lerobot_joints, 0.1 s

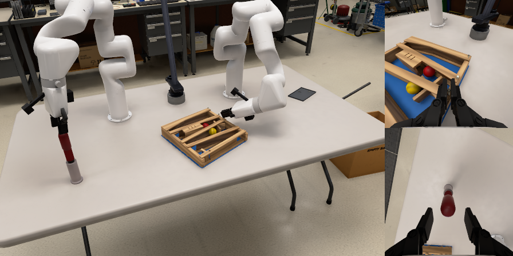R joints -8 0 -18 113 -6 61 45, 501 -566 261, 5 -13 -99, -93 -37 0, 58. L joints 11 27 -8 121 46 88 -158, 377 141 86, -62 -66 -43, -73 69 -1, 6. Camera 1566 -414 833, -81 26 -53, 33 94 -4
{"right_j1.pos": -7.5, "right_j2.pos": 0.1, "right_j3.pos": -18.5, "right_j4.pos": 112.9, "right_j5.pos": -6.3, "right_j6.pos": 61.3, "right_j7.pos": 45.2, "right_grip.pos": 65, "left_j1.pos": 11.0, "left_j2.pos": 27.3, "left_j3.pos": -7.9, "left_j4.pos": 120.9, "left_j5.pos": 46.5, "left_j6.pos": 88.4, "left_j7.pos": -158.1, "left_grip.pos": 7}

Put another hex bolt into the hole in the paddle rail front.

{"right_j1.pos": -7.5, "right_j2.pos": 0.1, "right_j3.pos": -18.5, "right_j4.pos": 112.9, "right_j5.pos": -6.3, "right_j6.pos": 61.3, "right_j7.pos": 45.2, "right_grip.pos": 65, "left_j1.pos": 10.2, "left_j2.pos": 29.2, "left_j3.pos": -7.6, "left_j4.pos": 119.8, "left_j5.pos": 47.0, "left_j6.pos": 90.0, "left_j7.pos": -158.6, "left_grip.pos": 0}
